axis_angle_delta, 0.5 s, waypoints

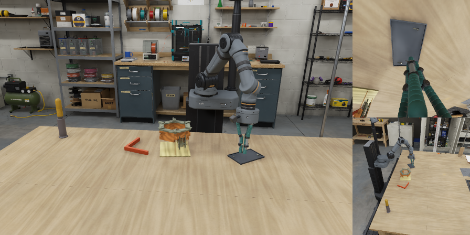R 550 176 46, 12 -3 -99, 13 99 -1, 9. Base. Camera 1678 -31 595, -94 -9 -33, -10 100 0

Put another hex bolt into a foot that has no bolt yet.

position: -0.5 -6.6 4.2; rotation: -0.48 -0.07 -0.87 35.4; gripper: 0.7
base: 0.0 0.0 0.0
